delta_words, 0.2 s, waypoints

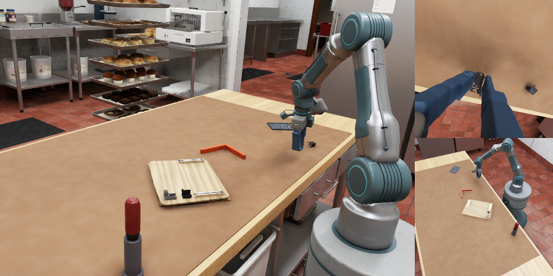R 409 550 1404, 10 98 16, 49 -18 85, 20. Base. Camera 609, 2 36 93, 100 -7 0

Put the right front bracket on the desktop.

R left 1 up 3 tipaway 0 close 6 B500499500
